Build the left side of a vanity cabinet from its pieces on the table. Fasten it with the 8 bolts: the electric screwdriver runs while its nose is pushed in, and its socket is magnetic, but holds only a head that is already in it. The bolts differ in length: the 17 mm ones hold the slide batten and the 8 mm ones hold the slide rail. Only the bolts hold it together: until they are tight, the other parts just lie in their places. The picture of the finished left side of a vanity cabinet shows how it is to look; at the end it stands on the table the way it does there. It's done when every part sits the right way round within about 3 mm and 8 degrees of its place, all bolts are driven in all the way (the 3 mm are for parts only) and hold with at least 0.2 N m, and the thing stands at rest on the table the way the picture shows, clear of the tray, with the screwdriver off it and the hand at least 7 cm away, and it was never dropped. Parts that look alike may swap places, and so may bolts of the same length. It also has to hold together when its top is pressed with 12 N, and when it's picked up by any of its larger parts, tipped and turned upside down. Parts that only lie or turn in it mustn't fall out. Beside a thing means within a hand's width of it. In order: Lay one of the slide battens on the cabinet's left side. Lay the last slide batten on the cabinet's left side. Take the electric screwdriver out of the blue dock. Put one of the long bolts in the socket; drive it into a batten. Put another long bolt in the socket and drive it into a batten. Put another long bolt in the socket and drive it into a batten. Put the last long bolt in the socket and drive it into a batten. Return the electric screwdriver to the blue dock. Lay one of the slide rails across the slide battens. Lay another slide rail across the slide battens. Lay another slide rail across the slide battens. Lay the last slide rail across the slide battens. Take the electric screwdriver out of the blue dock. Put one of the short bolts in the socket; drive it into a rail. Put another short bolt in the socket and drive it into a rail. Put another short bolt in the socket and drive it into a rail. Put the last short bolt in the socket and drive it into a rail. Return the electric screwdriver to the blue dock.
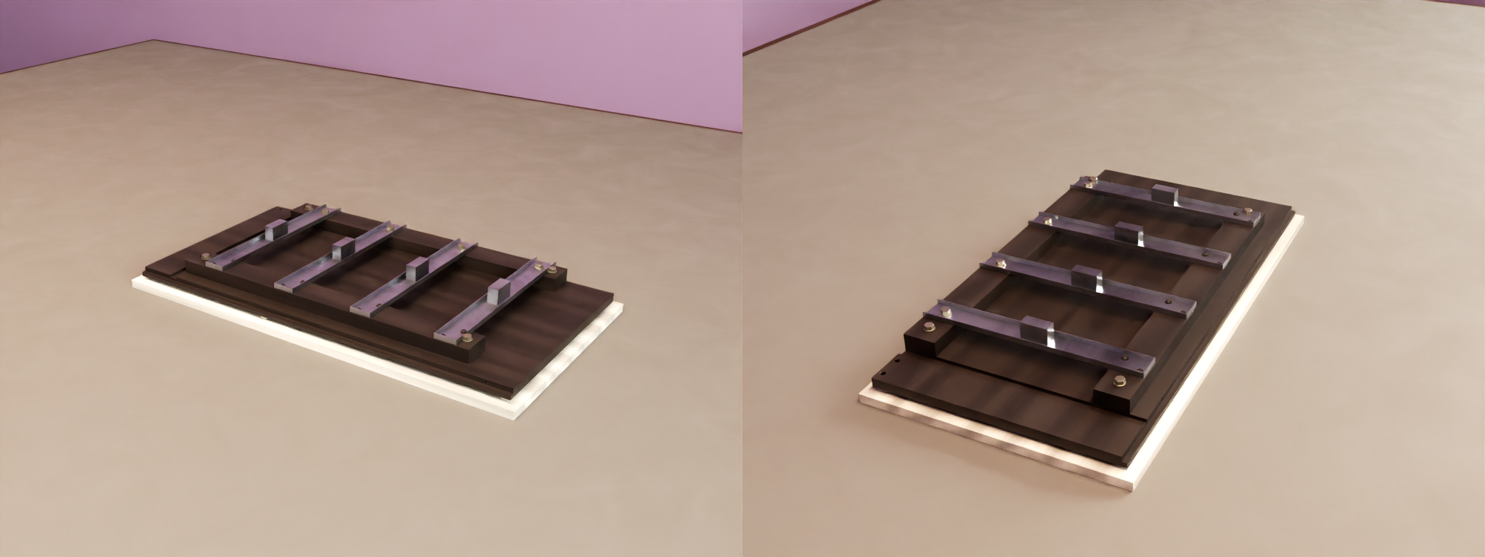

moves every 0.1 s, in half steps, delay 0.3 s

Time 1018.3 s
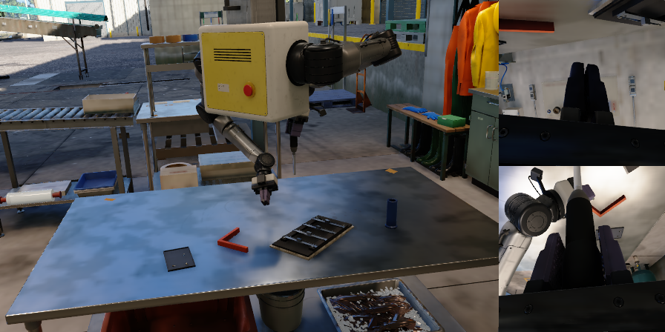C518 R532613685476597490536500407035e607533652 L505676672497560420595477479002e452593736

L574474549475490523500
L569472545478492522500
L549476524481496517500
L532480500488498511500
L513486488
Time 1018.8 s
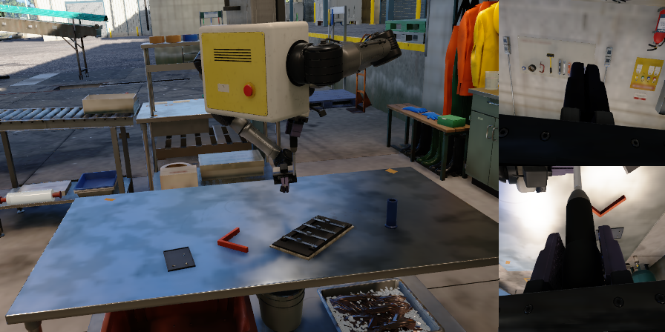C518 R532614685476597490536500407035e607534652 L526669687495538408600494492002e467596734

L501490485
L498496489
hold
hold
hold
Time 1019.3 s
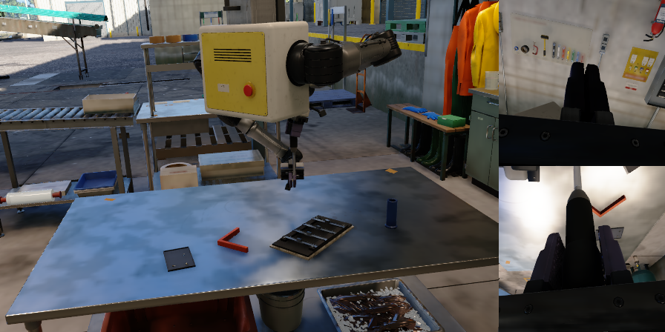C518 R532614685476596490536500407035e607534652 L532664686494530405600500494002e473597733

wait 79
R500500500e497494503
R498504499 Le503496503
R494508498 L502500501
R491512497e492504506
R492508499 Le498498499
